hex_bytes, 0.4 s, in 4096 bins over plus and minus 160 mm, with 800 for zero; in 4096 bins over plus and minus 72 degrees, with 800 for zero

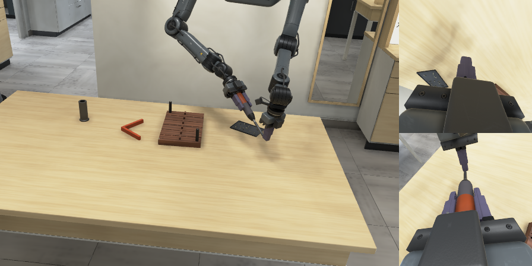R 244 702 1553, 47 51 -72, -84 2 -54, 34. L 330 778 1416, -10 98 15, -84 0 -54, 0. Base. Camera 893, 3 48 88, 100 -6 0

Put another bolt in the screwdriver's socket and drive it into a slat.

8087FF802800800800FFF800800806800800800DF4800800800
